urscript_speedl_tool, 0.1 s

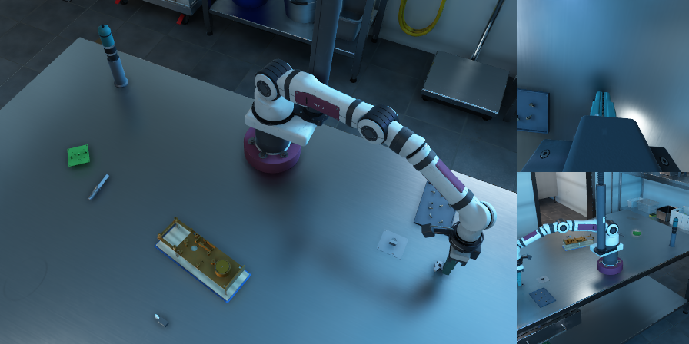R 472 1107 485, 5 100 -5, -36 -2 -93, 2. Camera 1128, 0 82 58, 100 0 0

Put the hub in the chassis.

speedl(in_tool([0.004, 0.009, -0.102, 0.00, 0.00, 0.00]), a=5)
rq_move(254)
